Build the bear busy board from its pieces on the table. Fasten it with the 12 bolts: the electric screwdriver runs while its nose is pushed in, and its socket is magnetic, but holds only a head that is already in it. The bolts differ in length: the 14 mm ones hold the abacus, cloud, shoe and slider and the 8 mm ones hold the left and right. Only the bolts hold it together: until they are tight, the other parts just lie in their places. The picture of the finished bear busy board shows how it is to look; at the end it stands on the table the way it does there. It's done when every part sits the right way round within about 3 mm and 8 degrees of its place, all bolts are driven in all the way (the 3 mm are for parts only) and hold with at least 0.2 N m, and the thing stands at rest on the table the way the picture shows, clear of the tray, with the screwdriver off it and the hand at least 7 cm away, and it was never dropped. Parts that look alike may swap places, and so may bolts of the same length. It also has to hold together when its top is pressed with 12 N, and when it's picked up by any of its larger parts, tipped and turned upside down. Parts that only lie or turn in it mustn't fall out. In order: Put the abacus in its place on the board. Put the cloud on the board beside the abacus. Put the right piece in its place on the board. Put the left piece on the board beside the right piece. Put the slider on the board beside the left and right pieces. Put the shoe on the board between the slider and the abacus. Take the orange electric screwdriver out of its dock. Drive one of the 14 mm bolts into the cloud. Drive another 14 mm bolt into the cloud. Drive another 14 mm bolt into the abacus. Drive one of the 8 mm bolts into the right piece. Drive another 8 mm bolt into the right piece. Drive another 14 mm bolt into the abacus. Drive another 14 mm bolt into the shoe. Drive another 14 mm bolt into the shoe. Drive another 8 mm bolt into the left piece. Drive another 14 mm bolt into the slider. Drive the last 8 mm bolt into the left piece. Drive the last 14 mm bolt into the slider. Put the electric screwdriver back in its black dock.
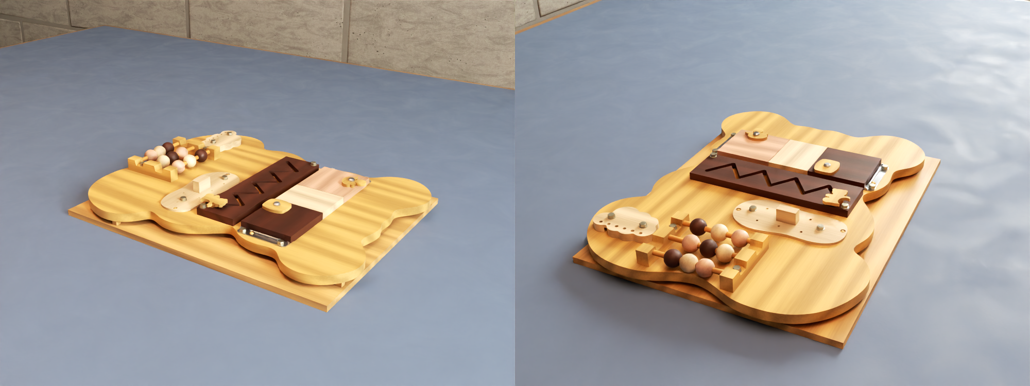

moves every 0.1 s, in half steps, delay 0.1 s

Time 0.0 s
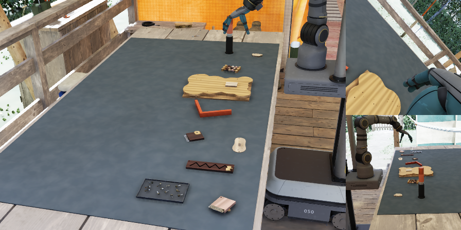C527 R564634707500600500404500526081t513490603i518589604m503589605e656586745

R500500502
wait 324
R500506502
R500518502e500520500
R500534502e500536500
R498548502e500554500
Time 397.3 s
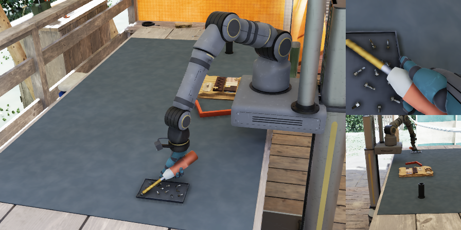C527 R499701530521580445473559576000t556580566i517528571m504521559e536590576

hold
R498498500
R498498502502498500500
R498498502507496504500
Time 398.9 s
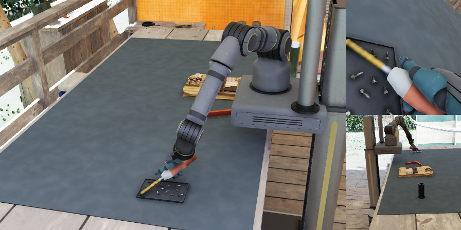C527 R496702534509598481450521584000t556580566i517527571m504521559e546596563

R496498509524490511500
R496498507524488513500
R498498508522490513500
hold
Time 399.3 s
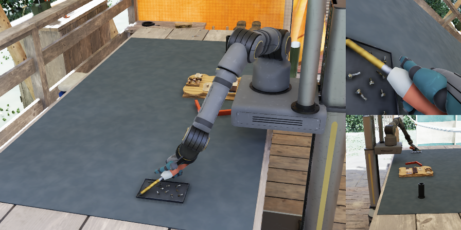C527 R495703535502600496443504582000t556580566i517527571m504521559e550600559

R499498504i500499492
R500498502502500500500
hold
hold
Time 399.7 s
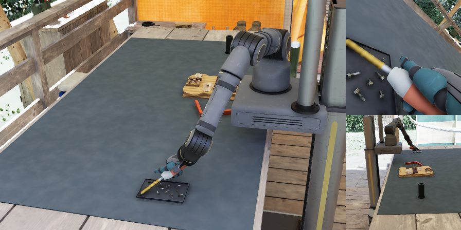C527 R495703536499600501442499582000t556580566i517527571m504521559e552602557

hold
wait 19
R500496502
R499494504
R501494504
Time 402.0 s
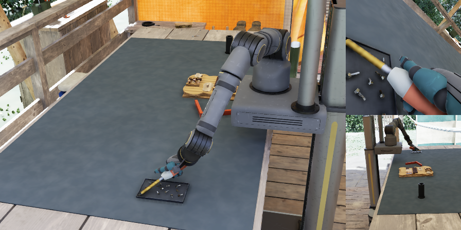C527 R495703536499600501442499582000t556580566i517527571m504521559e552602557

R505492505
R507488506
R509480506
R503456505
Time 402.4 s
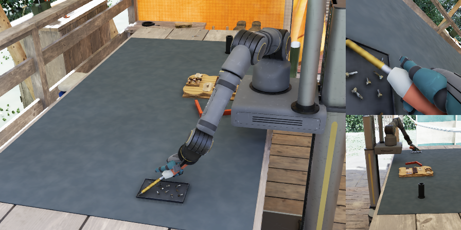C527 R496702536499600501442499582000t556580566i517527571m504521559e552601557

R498432500
R496438499
hold
R500488502
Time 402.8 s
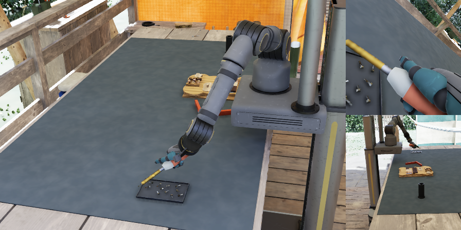C527 R496693536499600501442499581000t556580566i517527571m504521559e554594559

hold
hold
hold
hold
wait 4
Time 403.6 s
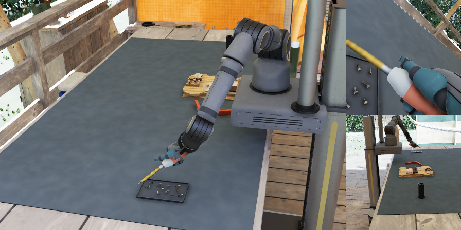C527 R496692536499600501442499582000t556580566i517527571m504521559e554593559

hold
hold
hold
hold
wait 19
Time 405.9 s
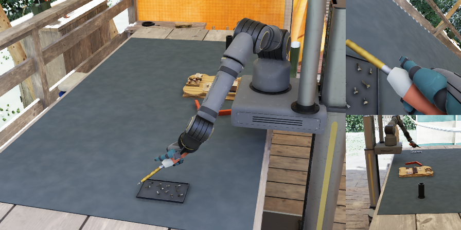C527 R496692536499600501442499582000t556580566i517527571m504521559e554593559

hold
hold
hold
hold
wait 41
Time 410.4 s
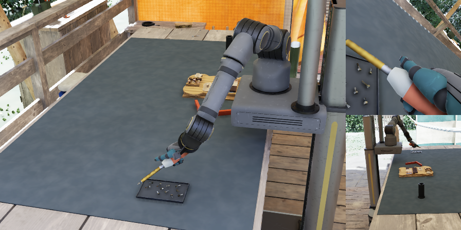C527 R496692536499600501442499582000t556580566i517527571m504521559e554593559

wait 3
B505495500
B515484500
B524474501
B528470501
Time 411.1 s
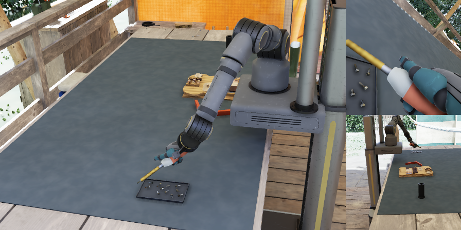C527 R495692539499600501442498582000t556580566i517527571m504521559e552593563

B525474501
B516484500
hold
hold
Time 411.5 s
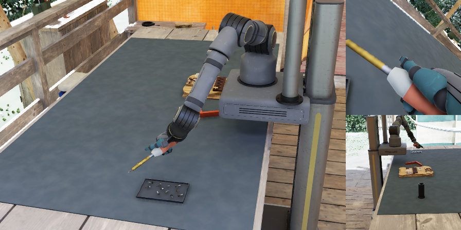C527 R487692553500600501442499581000t556580566i517527571m504521559e545593576

hold
hold
hold
hold
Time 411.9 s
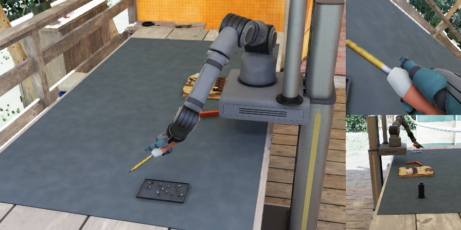C527 R487692552499600501442499581000t556580566i517527571m504521559e545593576

hold
hold
hold
hold
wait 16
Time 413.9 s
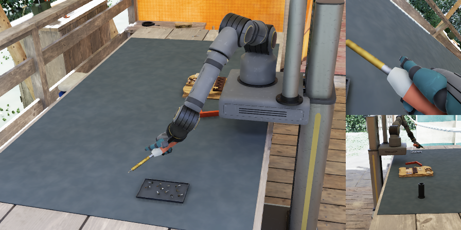C527 R487692552499600501442499581000t556580566i517527571m504521559e545593576

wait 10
R499496504
R500484531501496494500
R499468571505488485500
R498454606507484479500
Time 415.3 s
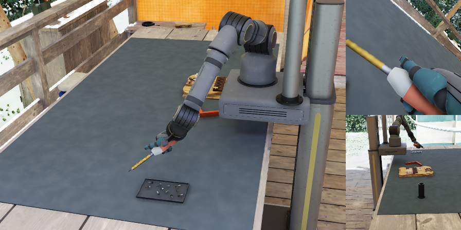C527 R487690555501600502441500580000t556580566i517527571m504521559e545592576

R497450618507480477500
R495450620509480477500
R495452620509478477500
R492454621509478479500
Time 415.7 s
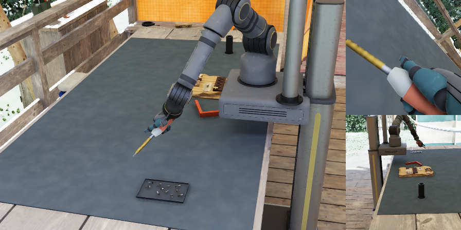C527 R487682576515599507432505573000t556580566i517527571m504521559e544578586

R492456623508476481500
R490460625508476481500
R490464625508474483500
R490468625508472483500
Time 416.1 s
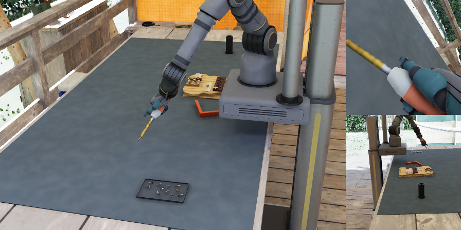C527 R486675598525596515422511562000t556580566i517527571m504521559e544568598

R490468625507470485500
R488472624507470487500
R487476626506468489500
R487480626506466491500
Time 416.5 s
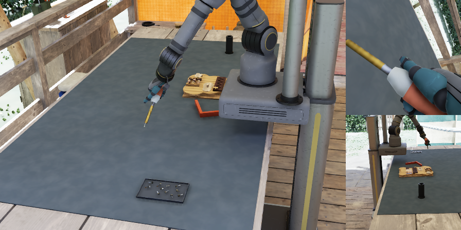C527 R484670621530592524413516547000t556580566i517527571m504521559e545563609

R487480626506464493500
R488482624503462495500
R488484624503460497500
R488486624504460499500
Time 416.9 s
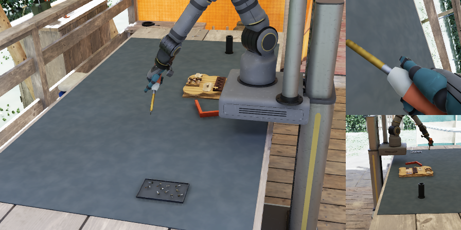C527 R482667644528590533405520526000t556580566i517527571m504521559e545560618

R488488622504458501500
R492490613503460503500
R495490601503462505500
R497490591503464507500
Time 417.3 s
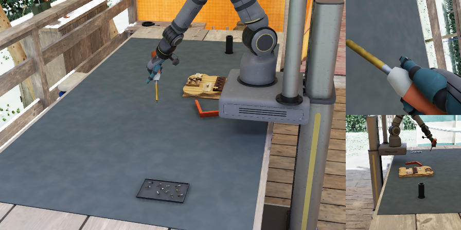C527 R480665666518589541402520502000t556580566i517527571m504521559e545559627

R498492585503466507500
R498492584505466507500
R502492586504466509500
R507490591506462511500
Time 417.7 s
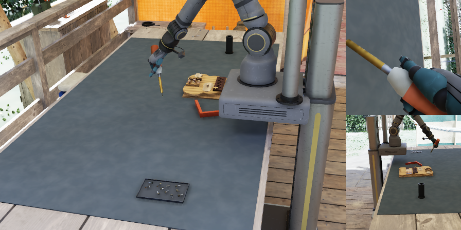C527 R479664681505588547403516480000t556580566i517527571m504521559e547559641

R514492595505460513500
R519492594507458514500
R521492592509460514500
R523492591511460517500e509522555
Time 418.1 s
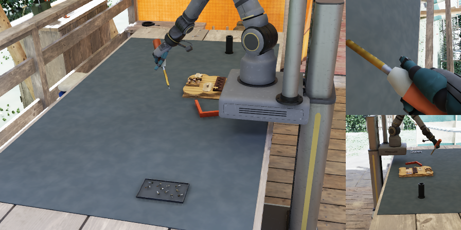C527 R481663698486586549410510457000t556580566i517527571m504521559e549561652

R528490588511460517500
R535490587512462519500
R539490584514464519500
R542492583516464520500
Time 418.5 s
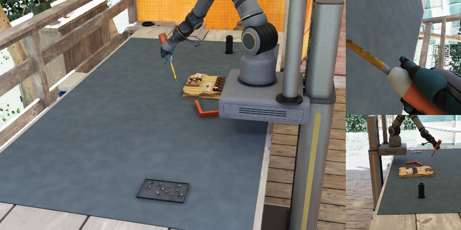C527 R485661714465579549423505437000t556580566i517527570m504521559e551565662

R546492579516466522500
R551494578518468522500
R557494578518468522500
R561496579520470523500
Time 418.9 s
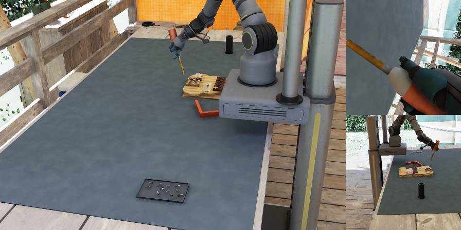C527 R493659729444568548438503422000t556580566i517527570m504521559e554572672

R565500577520472523500
R565504577520474523500
R566508575520476523500
R566510575520476523500
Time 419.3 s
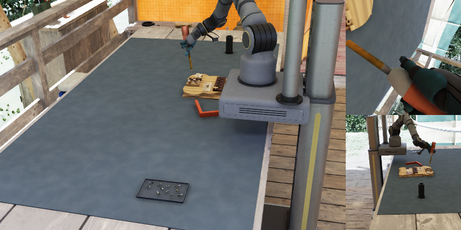C527 R504659743427553543452506412000t556580566i517527570m504521559e559583683

R560518564518482522500
R547528549513486517500
R529528529508492510500
R514516513
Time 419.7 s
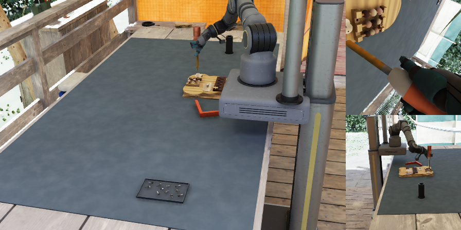C527 R514663754416539539462509408000t556580566i517527570m504521559e565599692

hold
R500498500
hold
hold
hold
